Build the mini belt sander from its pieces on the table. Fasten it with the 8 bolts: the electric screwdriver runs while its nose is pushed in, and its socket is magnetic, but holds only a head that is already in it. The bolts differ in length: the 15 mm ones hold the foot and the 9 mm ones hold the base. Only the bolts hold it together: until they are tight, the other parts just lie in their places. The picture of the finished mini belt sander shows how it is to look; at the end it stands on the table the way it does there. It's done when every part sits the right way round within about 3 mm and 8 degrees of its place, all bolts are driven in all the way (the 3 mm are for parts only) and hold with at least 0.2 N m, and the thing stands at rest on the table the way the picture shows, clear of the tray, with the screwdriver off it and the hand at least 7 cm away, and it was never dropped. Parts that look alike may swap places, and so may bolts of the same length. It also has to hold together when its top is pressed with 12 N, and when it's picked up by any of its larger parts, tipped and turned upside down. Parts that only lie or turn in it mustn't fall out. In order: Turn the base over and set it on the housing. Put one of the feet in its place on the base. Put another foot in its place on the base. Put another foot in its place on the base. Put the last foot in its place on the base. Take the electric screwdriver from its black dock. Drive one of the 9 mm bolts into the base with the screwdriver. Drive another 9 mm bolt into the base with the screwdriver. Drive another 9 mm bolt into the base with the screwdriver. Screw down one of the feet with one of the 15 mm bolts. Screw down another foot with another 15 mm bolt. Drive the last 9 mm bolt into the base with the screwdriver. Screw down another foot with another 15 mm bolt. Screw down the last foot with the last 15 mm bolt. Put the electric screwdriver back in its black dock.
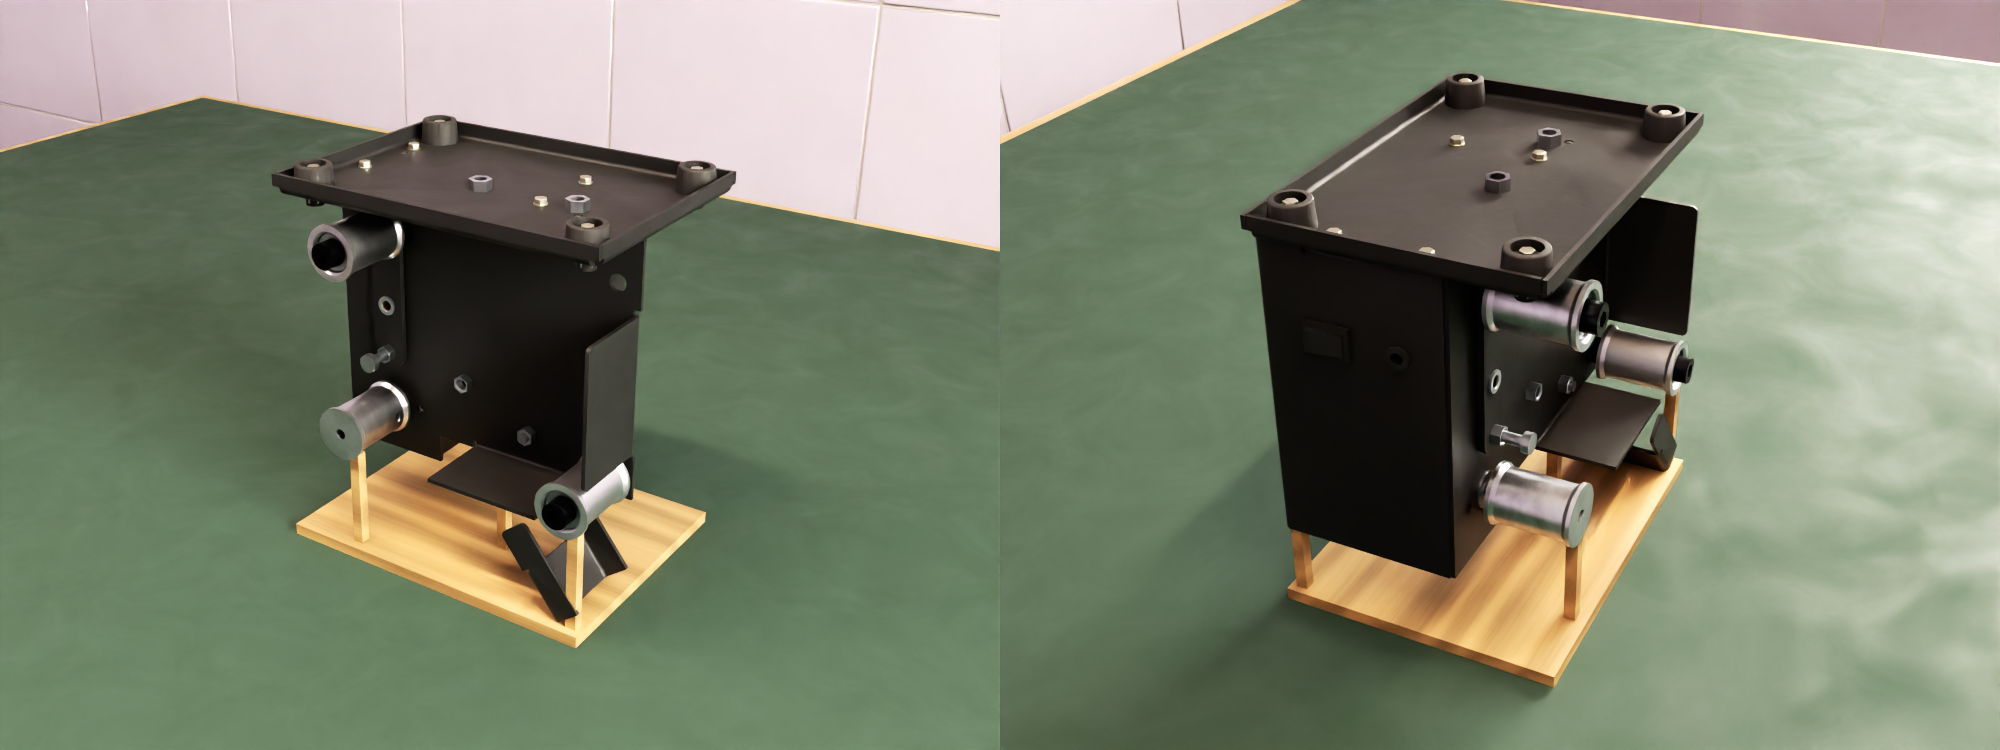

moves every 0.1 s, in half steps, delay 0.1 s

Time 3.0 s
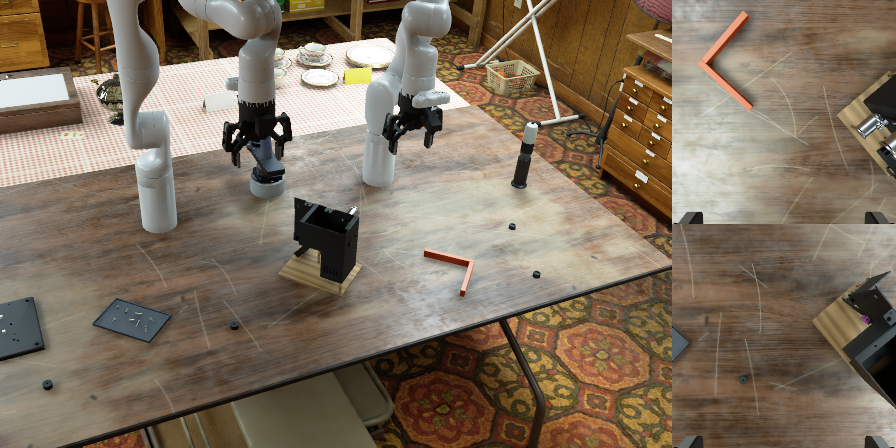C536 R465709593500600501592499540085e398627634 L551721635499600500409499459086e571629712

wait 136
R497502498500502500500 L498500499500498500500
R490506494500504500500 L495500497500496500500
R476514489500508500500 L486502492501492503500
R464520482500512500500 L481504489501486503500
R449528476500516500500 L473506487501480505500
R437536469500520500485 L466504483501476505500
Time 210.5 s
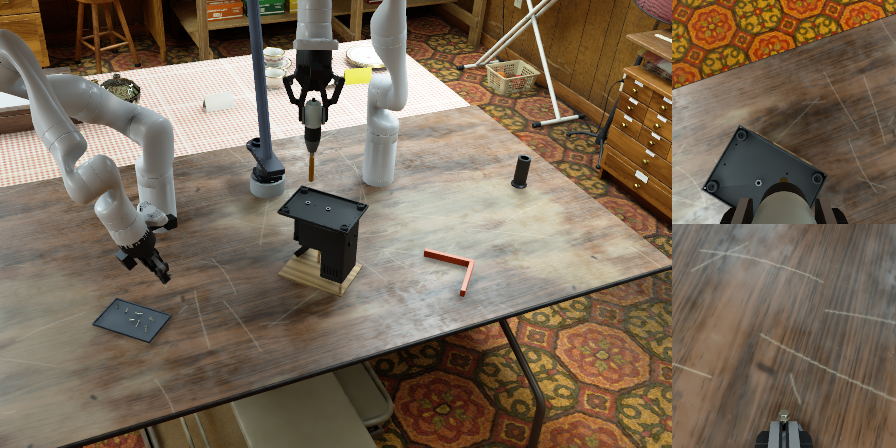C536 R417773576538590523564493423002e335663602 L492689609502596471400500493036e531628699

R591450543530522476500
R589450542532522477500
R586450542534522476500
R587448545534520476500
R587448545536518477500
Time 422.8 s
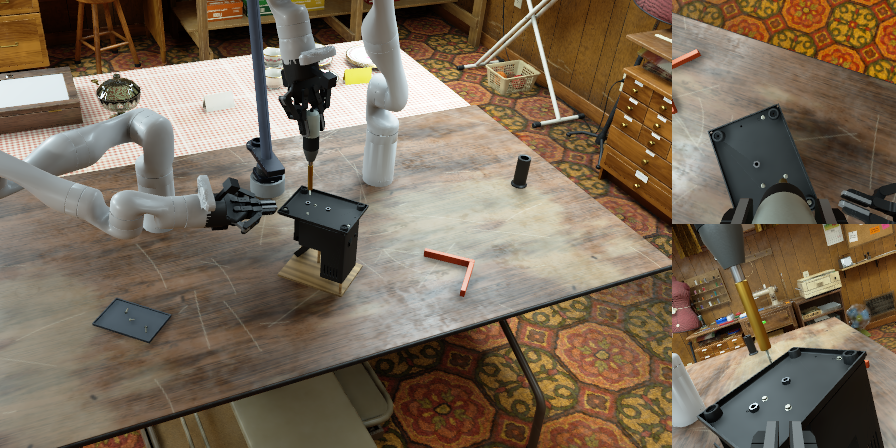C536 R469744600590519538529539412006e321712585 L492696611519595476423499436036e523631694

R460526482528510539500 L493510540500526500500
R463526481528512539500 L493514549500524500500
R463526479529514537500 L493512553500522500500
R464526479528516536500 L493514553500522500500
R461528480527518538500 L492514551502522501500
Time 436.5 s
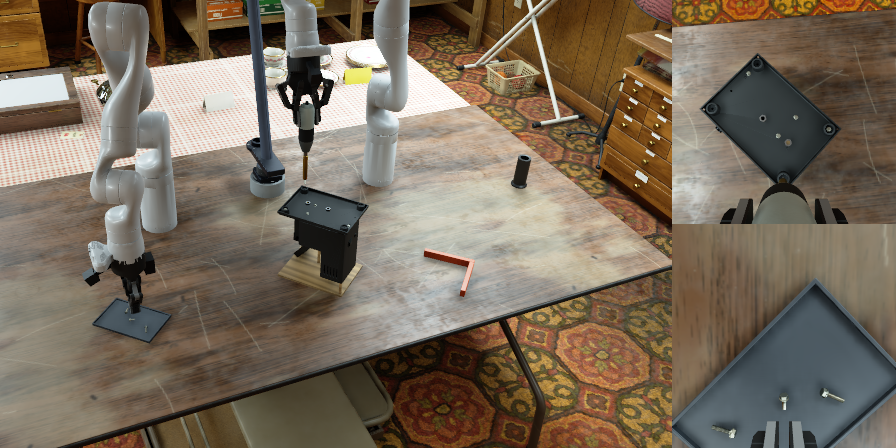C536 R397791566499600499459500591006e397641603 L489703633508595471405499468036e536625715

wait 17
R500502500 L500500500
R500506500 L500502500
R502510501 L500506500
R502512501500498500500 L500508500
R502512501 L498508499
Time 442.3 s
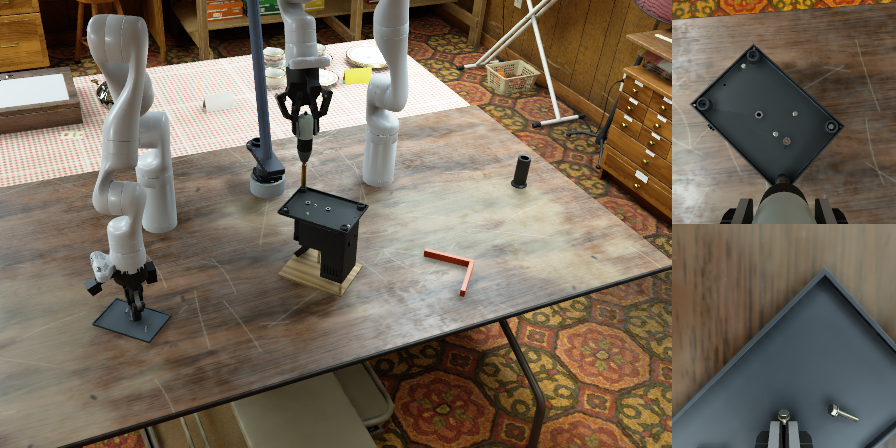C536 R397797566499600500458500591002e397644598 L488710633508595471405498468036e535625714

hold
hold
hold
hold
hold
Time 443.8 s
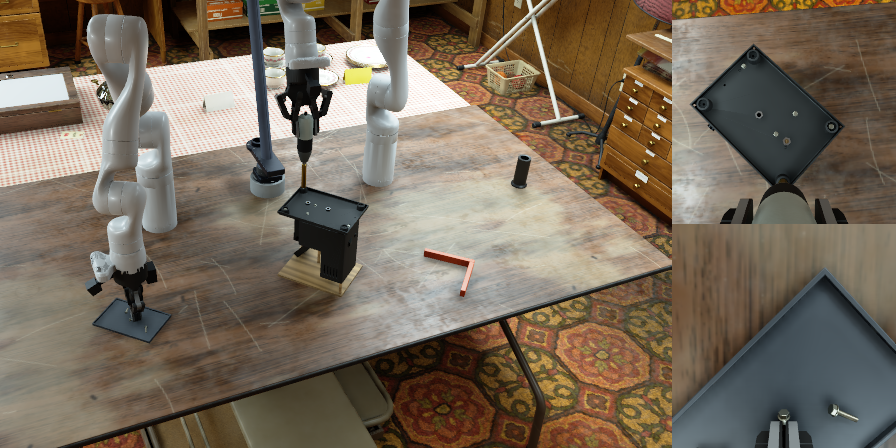C536 R397797566499600500458500591002e397645598 L488710633508595471405498469036e535625714

hold
hold
L501514498
hold
hold
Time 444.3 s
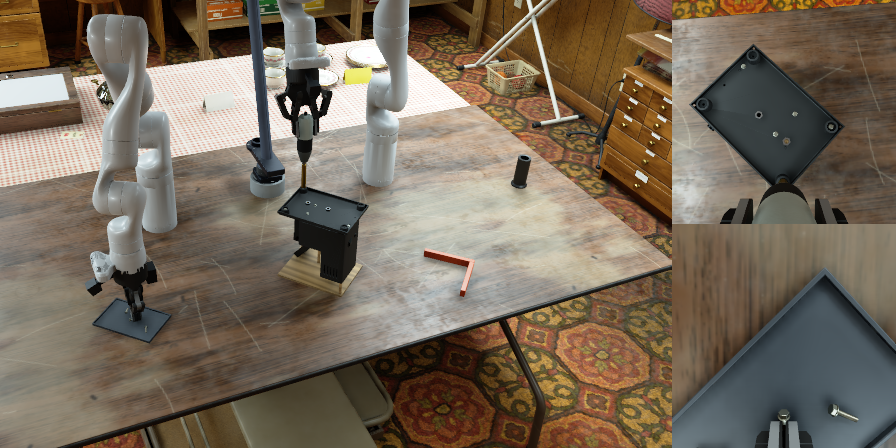C536 R397797566499600500458500591002e397645598 L488710633508595471405498469036e535625714

hold
L501514498
hold
hold
hold
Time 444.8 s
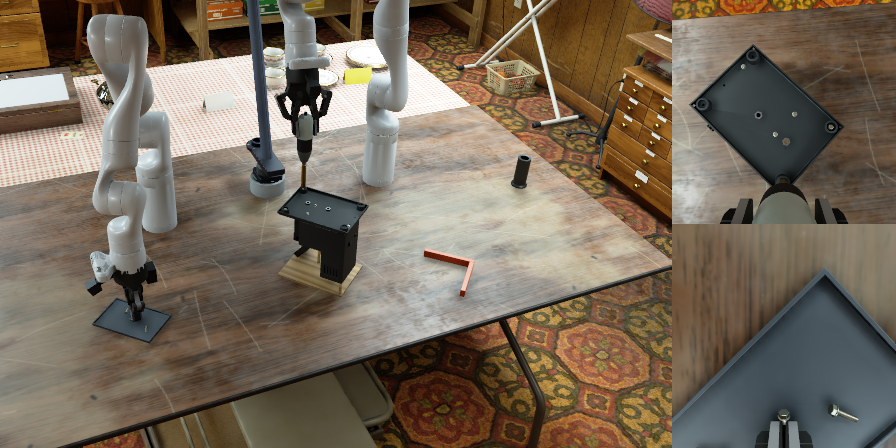C536 R397797566499600500458500591002e397645598 L488710633508595471405498469036e535625714

L503516499
hold
hold
hold
hold
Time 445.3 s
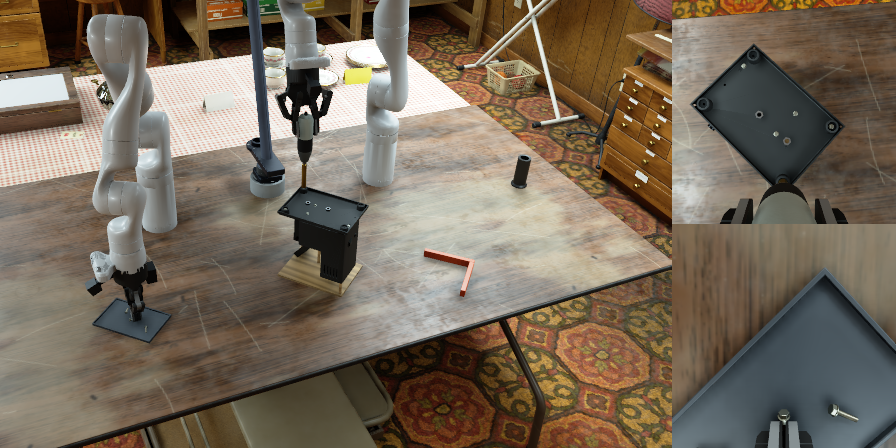C536 R397797566499600500458500591002e397645598 L488710633508595471405498468036e535625714

hold
hold
L503518499
hold
hold
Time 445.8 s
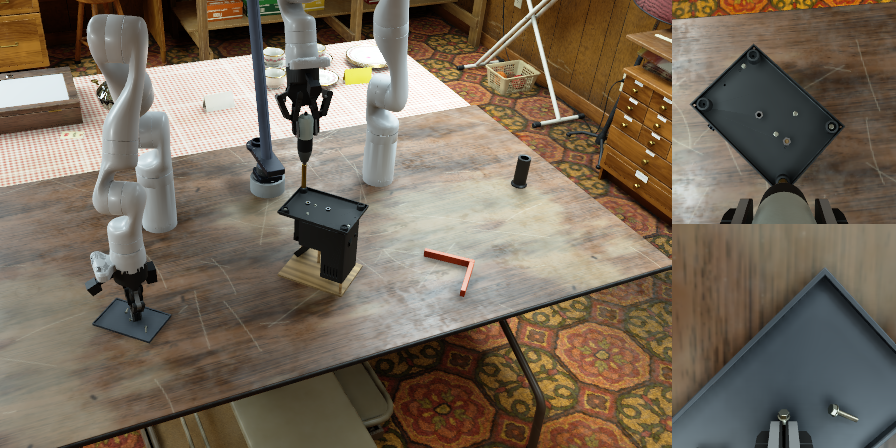C536 R397797566499600500458500591002e397645598 L488710633508595471405498468036e535625714

hold
hold
hold
hold
L502520501
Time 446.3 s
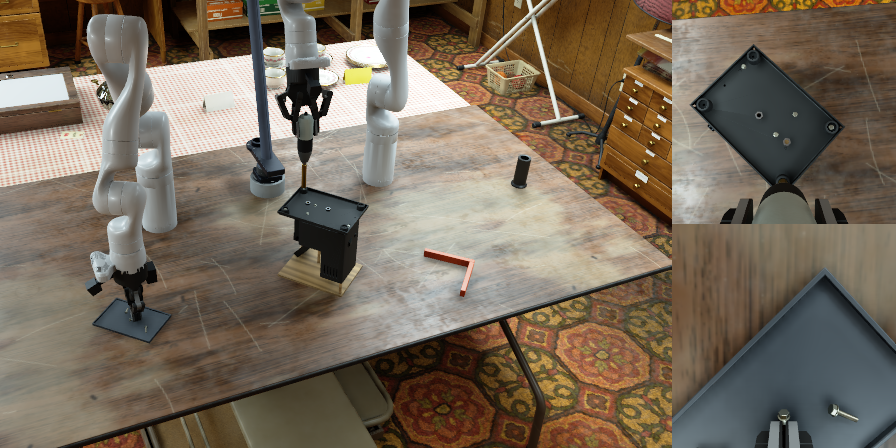C536 R397797566499600500458500591002e397645598 L488710633508595471405498469036e535625714

hold
R500500500 L500498500500500500500
hold
hold
L500506500
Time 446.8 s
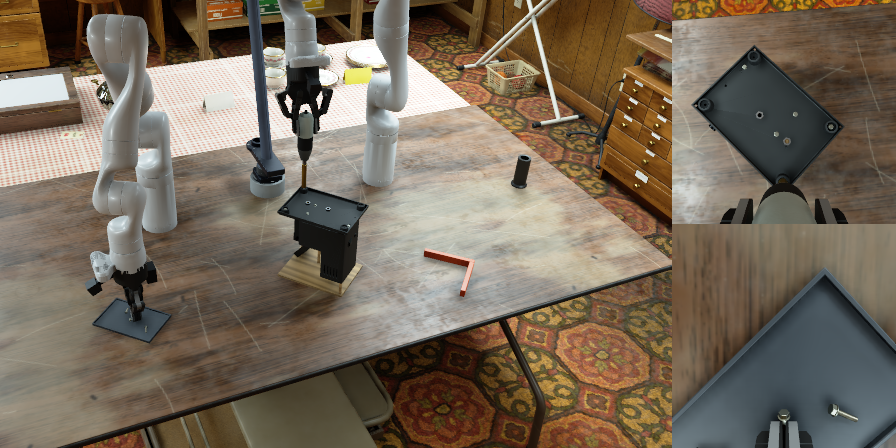C536 R397797566499600500458500591002e397644598 L488709633508595471405498468036e535625714

L500504500500500500500
hold
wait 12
L500502500
L500500500
L501496498
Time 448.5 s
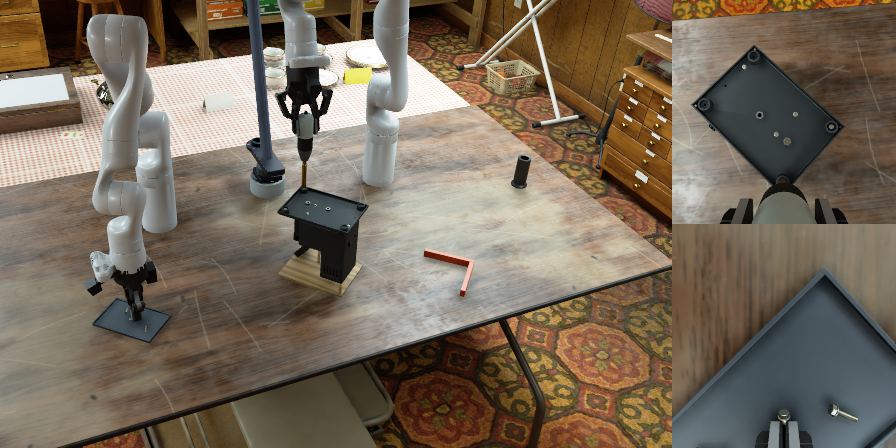C536 R397797566499600500458500591002e397644598 L488709633508595471405498469036e535625714

L501492498
L501484498
L500478500498500499500
L499476502
L498480499500498500500
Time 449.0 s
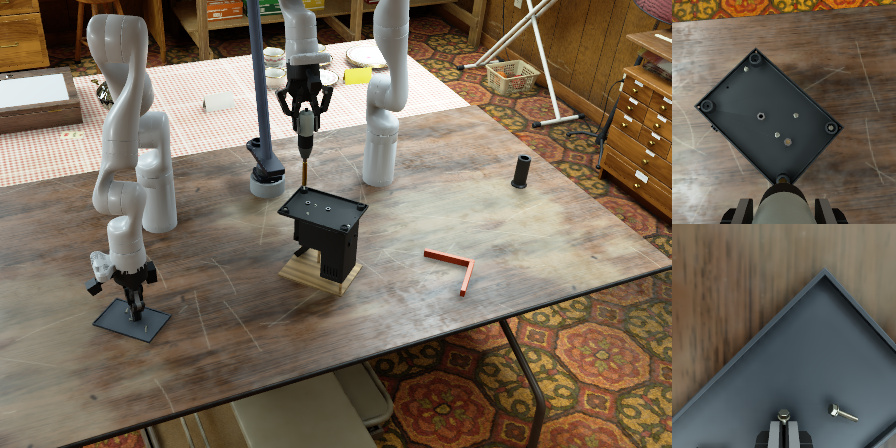C536 R397797566499600500458500591002e397644598 L489706633509595471405499468036e536625714

L501484498
L501492498
hold
L500496500
hold
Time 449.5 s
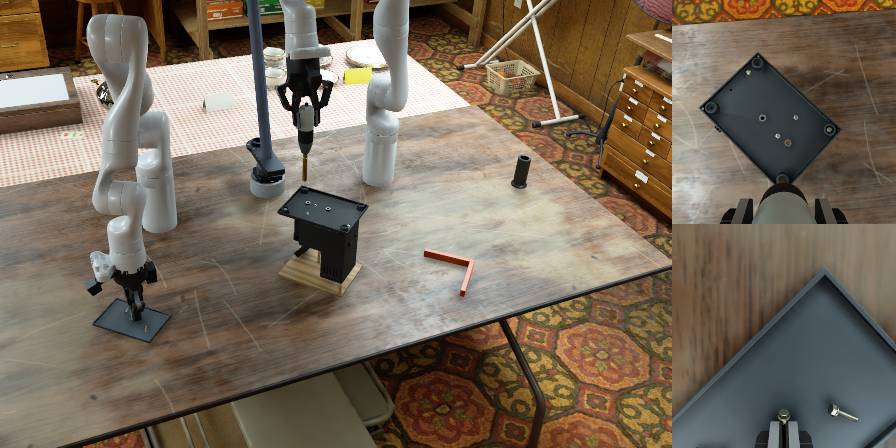C536 R397797566499600500458500591002e397644598 L489704633509595471405499468036e535625714

hold
hold
hold
hold
hold
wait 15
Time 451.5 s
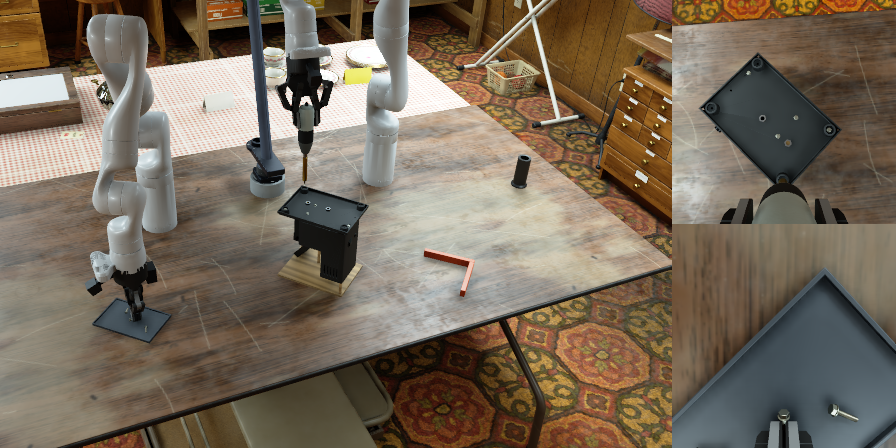C536 R397797566499600500458500591002e397644598 L489704633509595471405499468036e535625714

hold
hold
hold
hold
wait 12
L499502502
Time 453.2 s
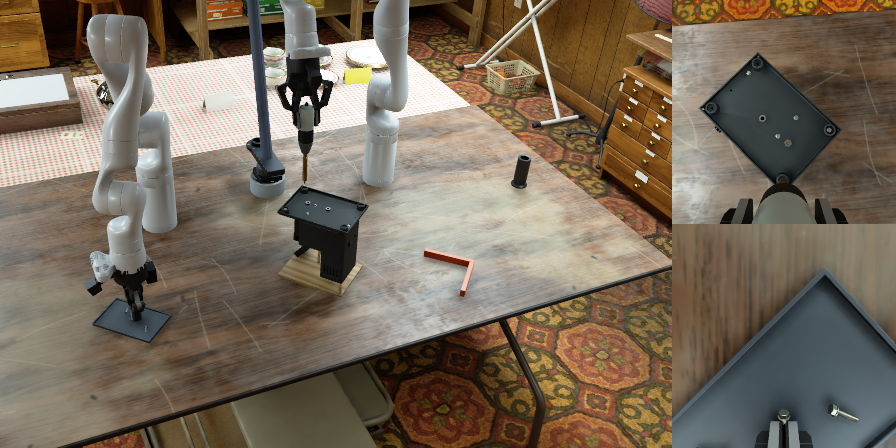C536 R397797566499600500458500591002e397644598 L489704633509595471405499468036e535625714

L499506502
L499508502
L499508502
L499510502
L500510500
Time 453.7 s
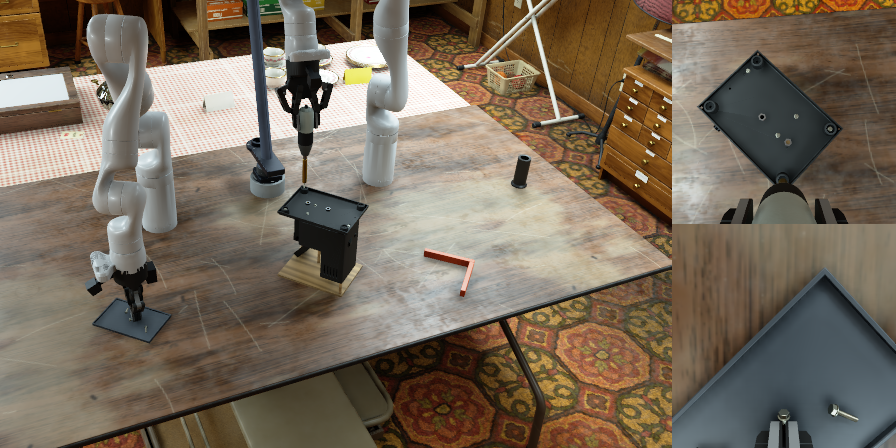C536 R397797566499600500458500591002e397644598 L488706633509595471405499468036e535625714

L500508500
L501508498
L501510498
L501512498
L501512498
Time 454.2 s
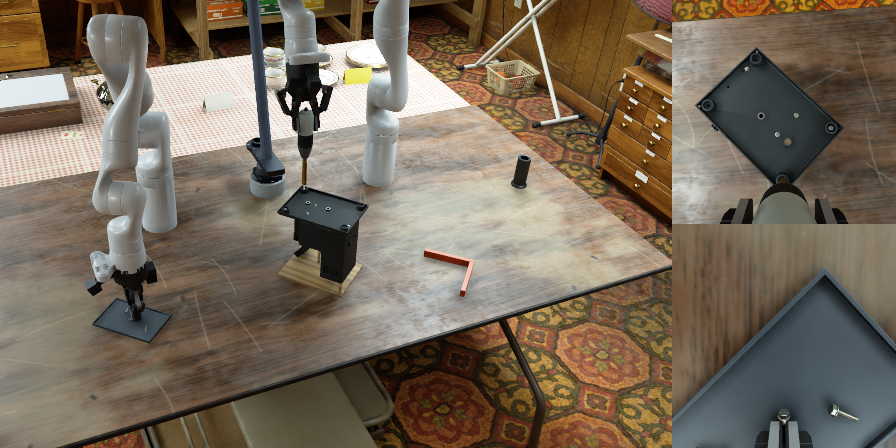C536 R397797566499600500458500591002e397644598 L488707633509596472405499468036e535625714

L501512498
hold
L502512501
hold
L501512498499500497500
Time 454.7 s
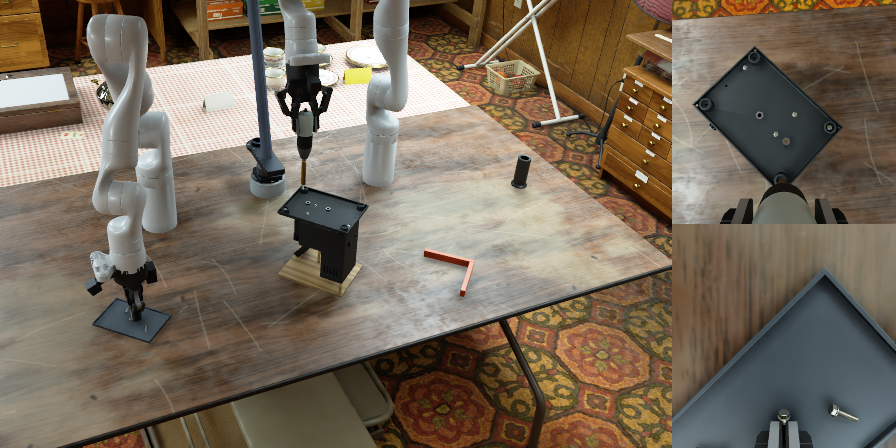C536 R397797566499600500458500591002e397644598 L488708633508596472405498468036e535625714

hold
hold
L503512499
hold
hold
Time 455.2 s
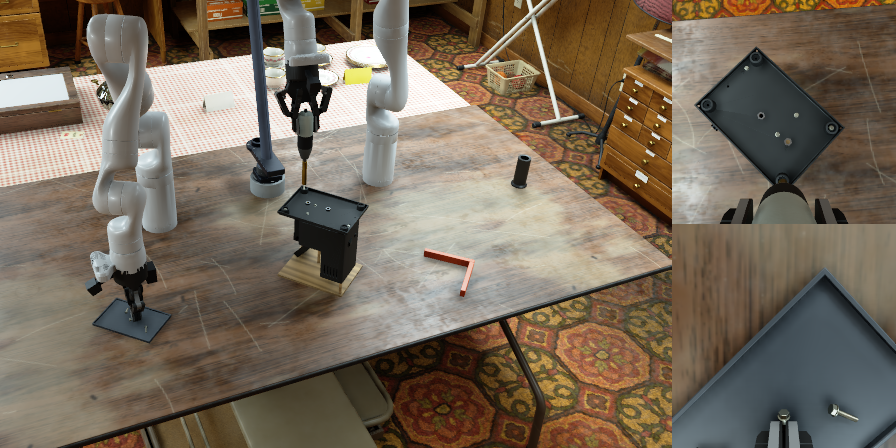C536 R397797566499600500458500591002e397644598 L489708633509595471405499467036e535625714

L500504500
L502506501
L502508501
L500510500
L500510500
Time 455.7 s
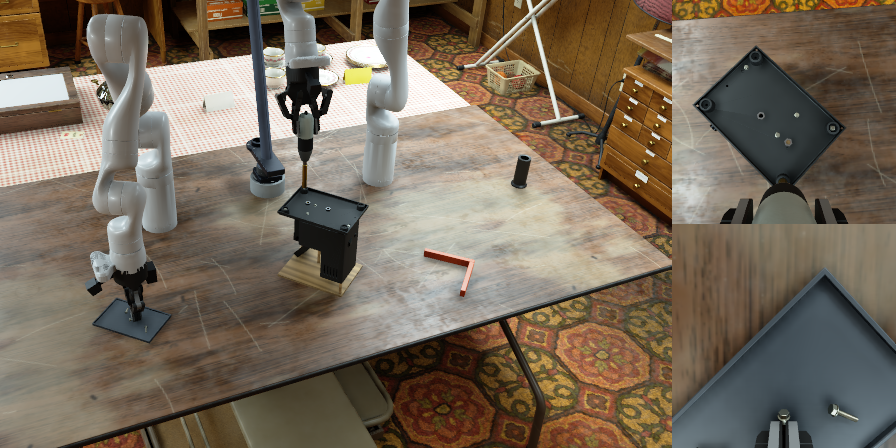C536 R397797566499600500458500591002e397644598 L488710633509595471405499468036e535625714

L500512500
hold
hold
hold
L500510500
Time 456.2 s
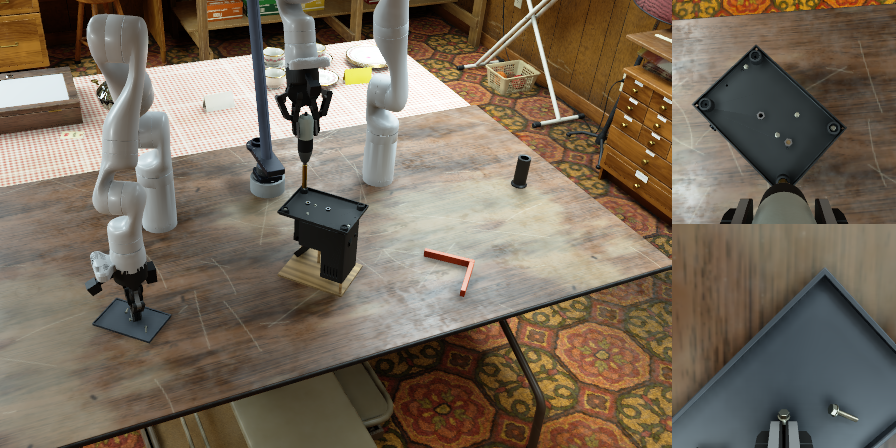C536 R397797566499600500458500591002e397644598 L488710633509595471405499468036e535625714

hold
hold
L500510500
hold
L500510500
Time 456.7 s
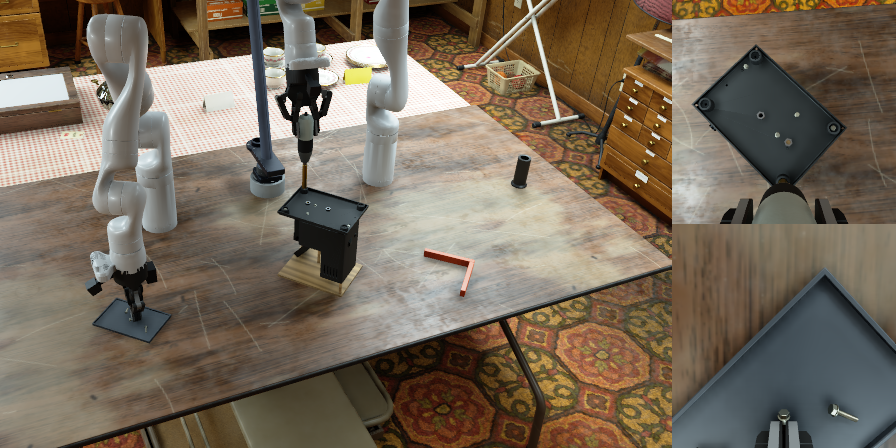C536 R397797566499600500458500591002e397644598 L488710633509595471405499467036e535625713

hold
L500510500
hold
L500510500
hold
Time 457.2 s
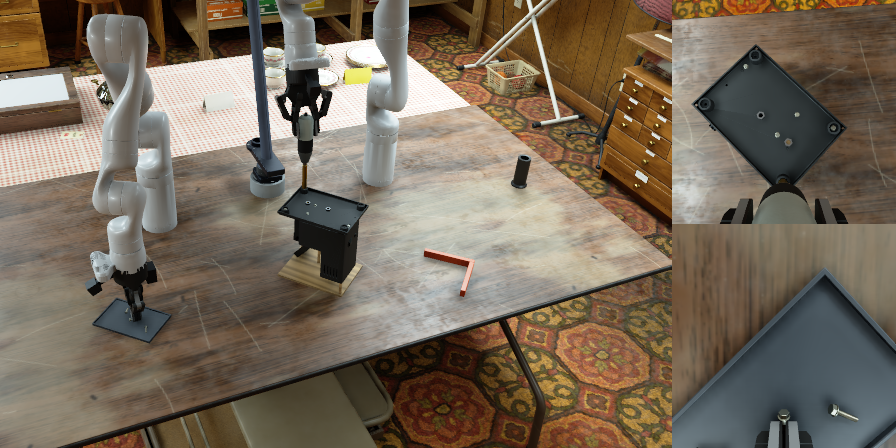C536 R397797566499600500458500591002e397644598 L488710633509595471405499467036e535625713

L500510500
hold
L500510500
hold
hold
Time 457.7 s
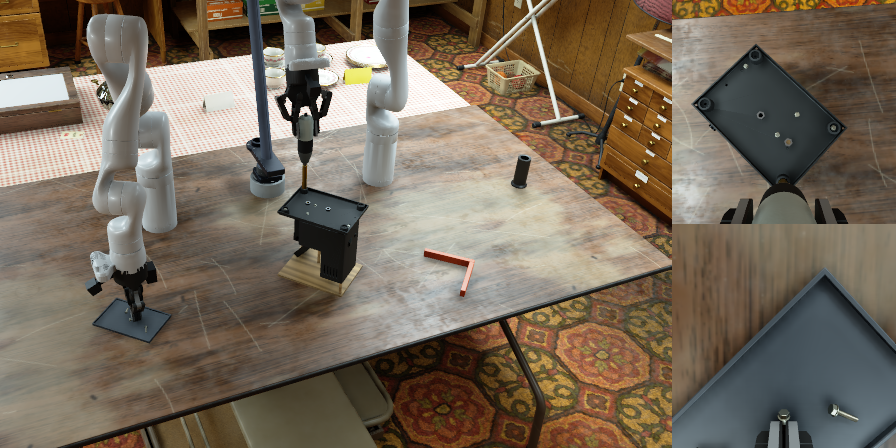C536 R397797566499600500458500591002e397644598 L488710633509595471405499467036e535625713

L500510500
hold
hold
hold
hold
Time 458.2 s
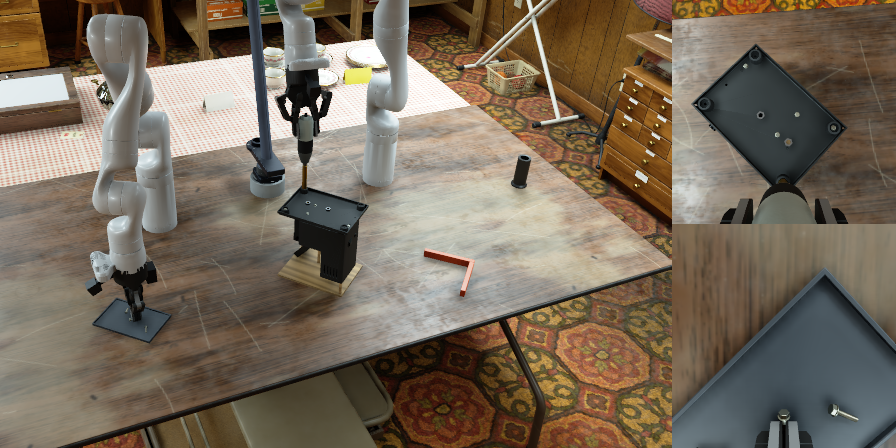C536 R397797566499600500458500591002e397644598 L488711633509595471405499467036e535625713

L500510500
hold
hold
L500510500
hold
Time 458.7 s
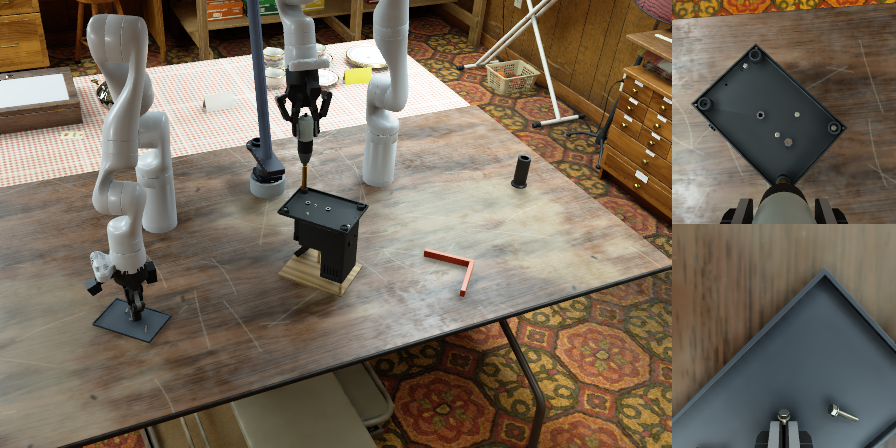C536 R397797566499600500458500591002e397644598 L488711633509595471405499467036e535625713

L500510500
hold
L500510500
hold
L500510500
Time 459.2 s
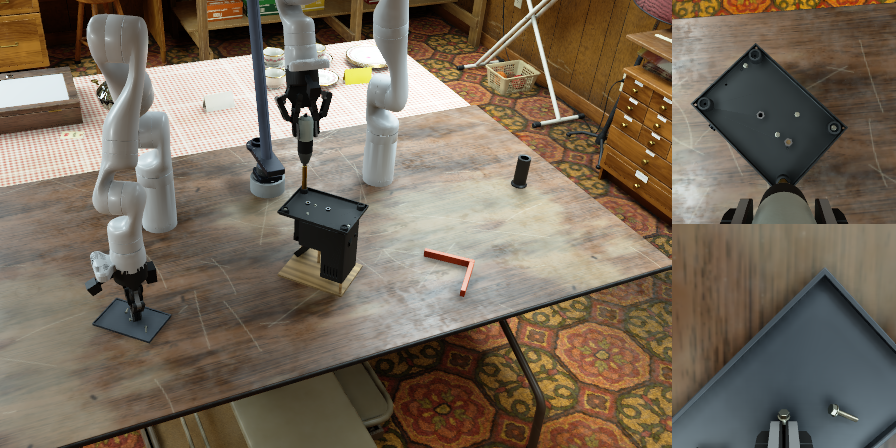C536 R397797566499600500458500591002e397644598 L488711633509595471405499467036e535625713

hold
hold
L500510500
hold
hold
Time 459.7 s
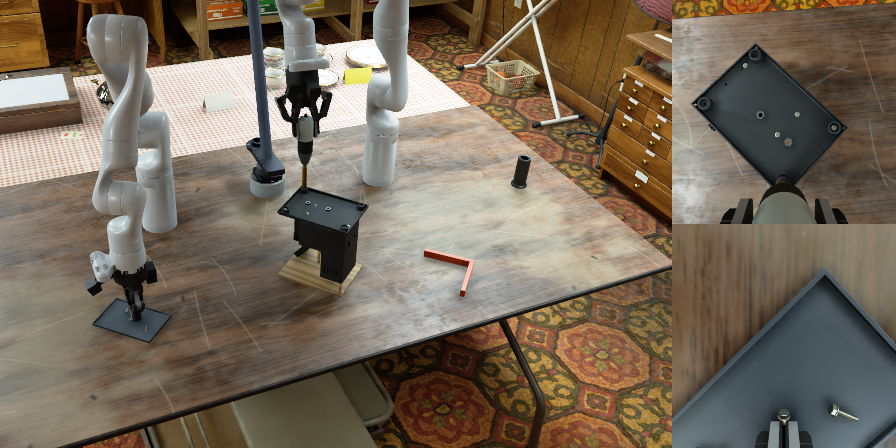C536 R397797566499600500458500591002e397644598 L488711633509595471405499467036e535625713

L500510500
hold
hold
L500510500
hold
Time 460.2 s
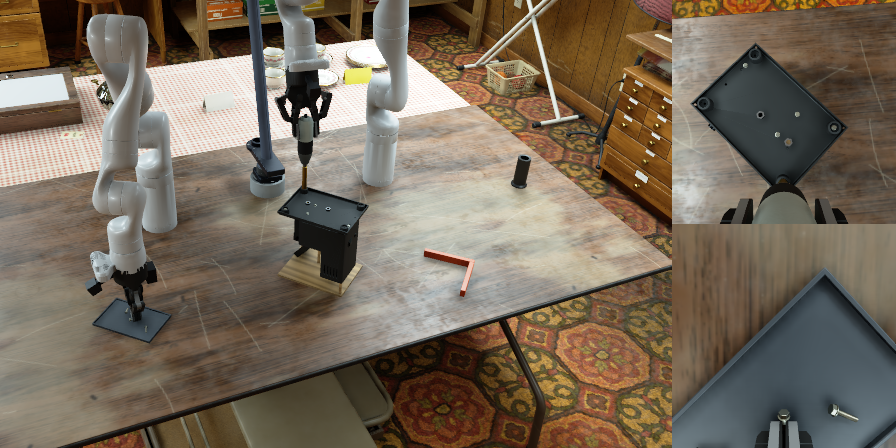C536 R397797566499600500458500591002e397644598 L488711633509595471405499467036e535625713

L500512500
hold
hold
hold
hold
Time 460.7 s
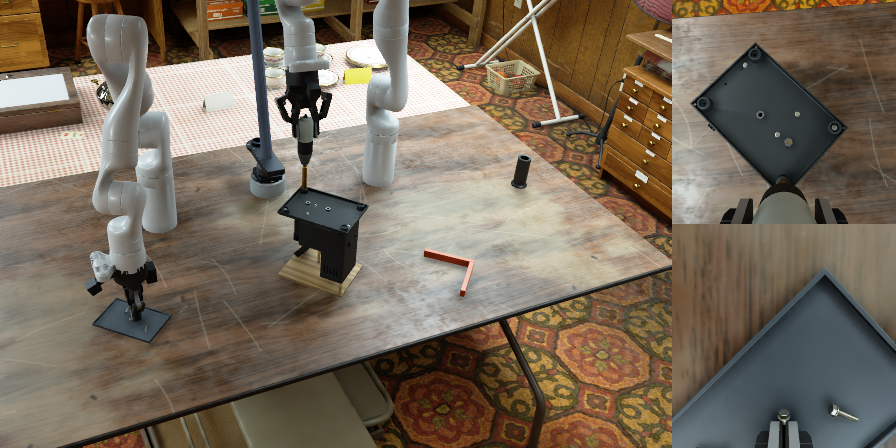C536 R397797566499600500458500591002e397644598 L488711633509595471405499467036e535625713

L502510501
hold
hold
hold
hold
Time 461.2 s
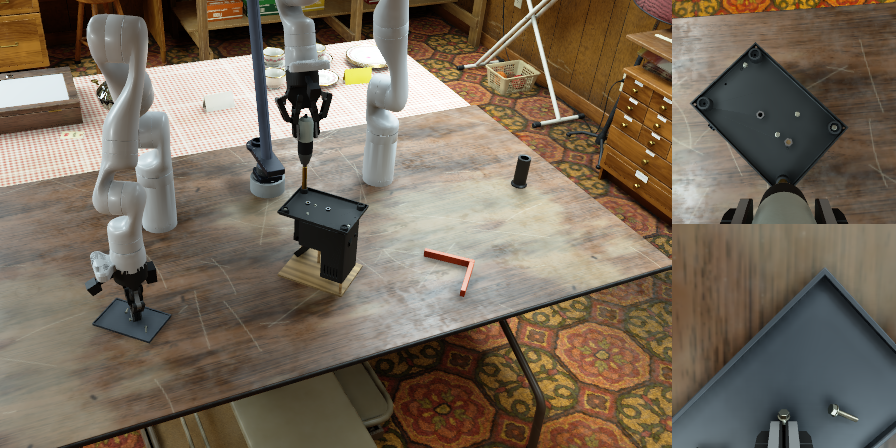C536 R397797566499600500458500591002e397644598 L488711633509595471405499467036e535625713

hold
hold
hold
hold
hold
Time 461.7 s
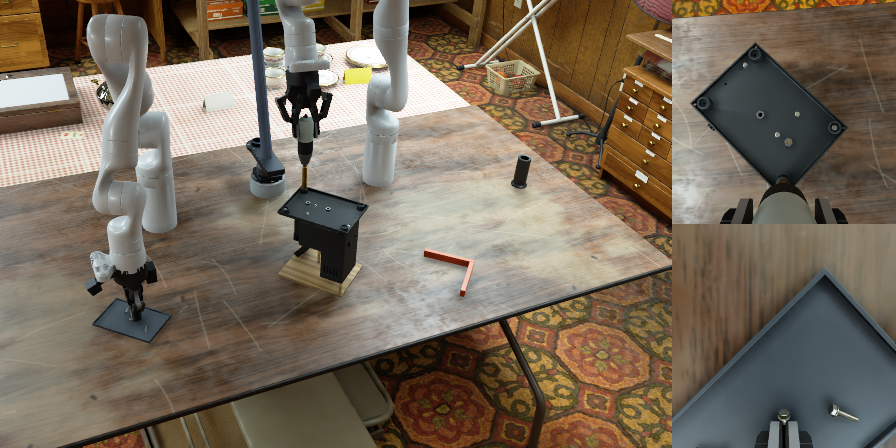C536 R397797566499600500458500591002e397644598 L488711633509595471405499467036e535625713

hold
hold
hold
hold
hold
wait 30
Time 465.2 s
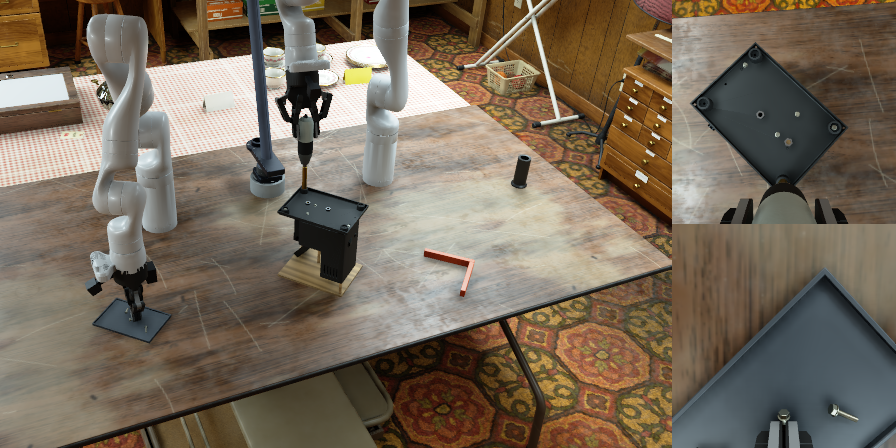C536 R397797566499600500458500591002e397644598 L488711633509595471405499468036e535625713

hold
hold
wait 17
R500498500
R500494500 L500506500
R503486499500498500500 L499502502
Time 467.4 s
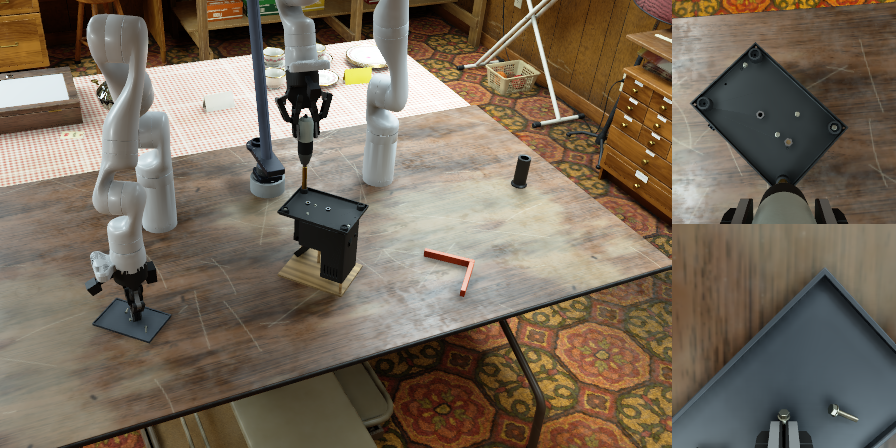C536 R397797566499600500458500591002e397644598 L488711633509595471405499468036e535625713

R506480501501494498500 L499496502
R513476505503488495500 L500488500
R517474510505484491500 L502478497
R524470514504476489500 L501466489500504500500
R532466516504470484500 L505456480500506500500
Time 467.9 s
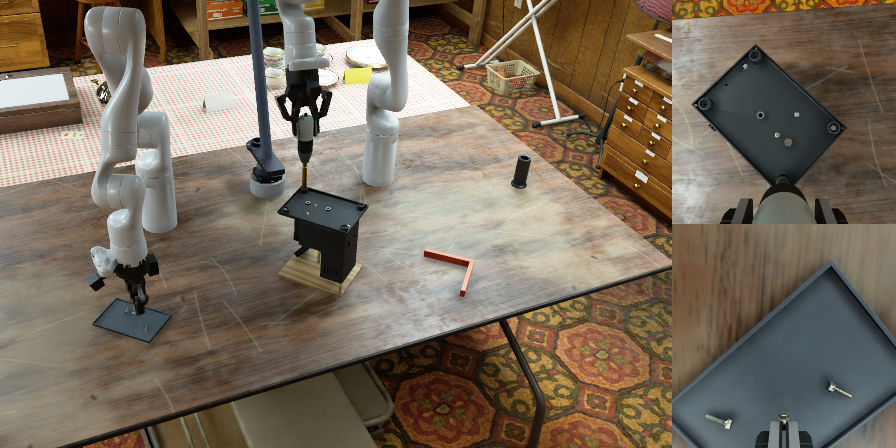C536 R400791567503600502450500586002e393641603 L489709632509595471405499468036e535625713

R541466521505464482500 L506462469500510500500
R547466522506460478500 L509460457500512500500
R551468524504458477500 L509456448500516500500
R551468524503456474500 L510460446500516500500
R549468523503456474500 L510460446500516500500
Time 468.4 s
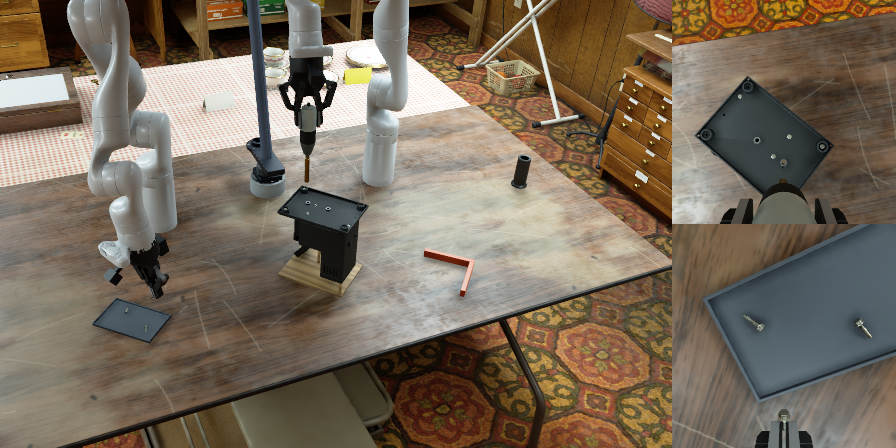C536 R412782573518598509424508564002e383638608 L490698622506596471402499479036e534626708

R548468521501458473500 L507462447498516499500
R548470521500458472500 L506466453498516499500
R549472523498458471500 L504474461500512500500
R548472525496458470500 L503480474500508500500
R548470525496460470500 L503488483
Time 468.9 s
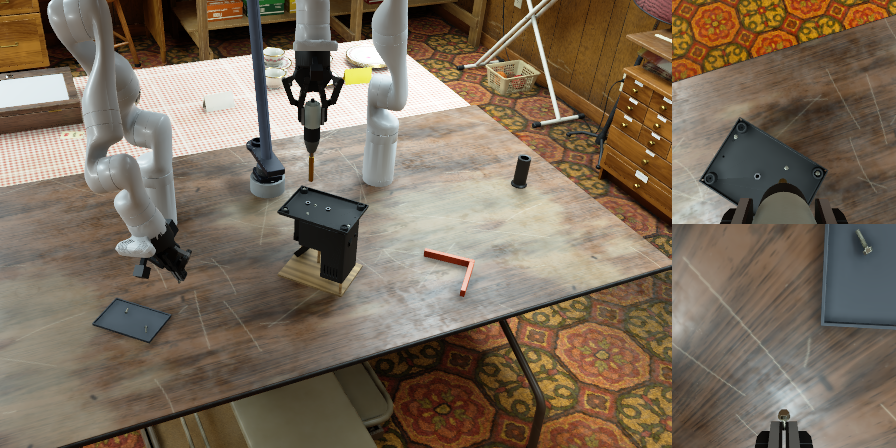C536 R424774579535592518409528530002e374639608 L492690610502596471400499491036e532628700

R549466523494462469500e456516493 L502492492497502501500
R549466523493462468500 L499496497
R551468524491462467500
R551470524489462466500
R549470523488464468500
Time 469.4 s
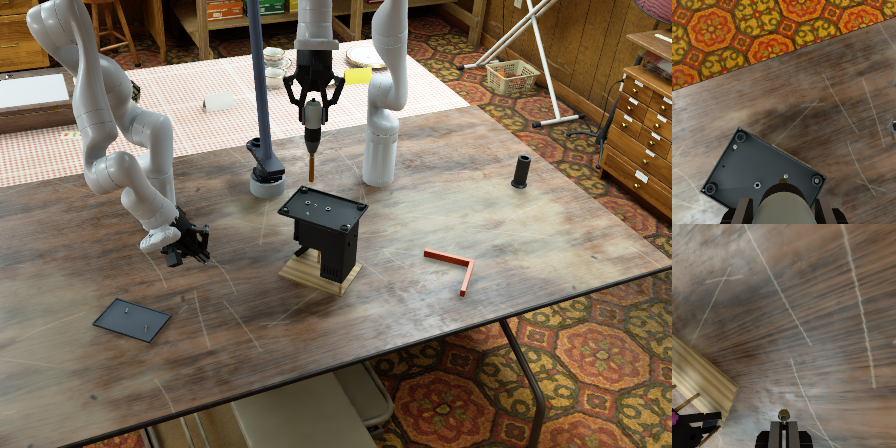C536 R437765585550582527415553495002e364643606 L492689609501595470400499493036e533628700

R549468523487466467500 L500498500
R549466523486468464500
R549466523486468464500
R549466523484470463500
R549466523483470465500e453544473
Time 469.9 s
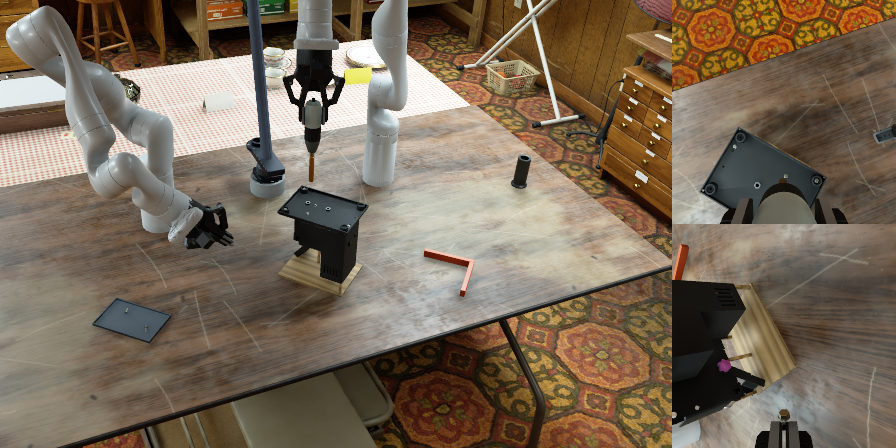C536 R450757591563569535441572464002e354650602 L492689609501595470400499493036e533628700

R546468524481472464500
R547468522482474462500
R547466522482476462500
R549464523480478463500
R550466526478478462500
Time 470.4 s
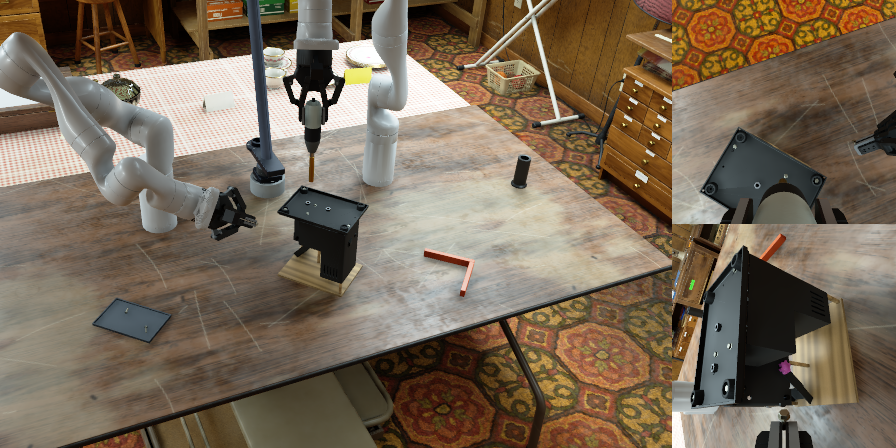C536 R462748597574553541477577441002e344663593 L492689609501595470400499493036e533628700

R550468526479480460500
R549472523477482459500
R548476525477484459500
R548482525479486460500
R546486524481488464500
